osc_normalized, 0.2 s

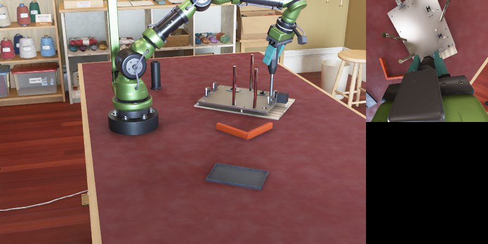R 501 41 188, -21 32 -92, 83 55 0, 37. Camera -162 -1522 617, 20 91 -37, 98 -22 -1

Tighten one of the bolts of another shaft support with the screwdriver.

[0.000, 0.000, 0.000, 0.000, 0.000, 0.000, 0.57]
